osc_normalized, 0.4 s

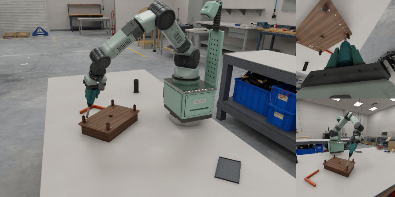R 553 21 239, 18 -40 -90, 95 30 6, 36. Camera 673 1123 659, -33 -87 -37, -94 35 1

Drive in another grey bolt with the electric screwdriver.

[0.009, -0.021, -0.050, 0.000, 0.000, 0.000, 0.99]
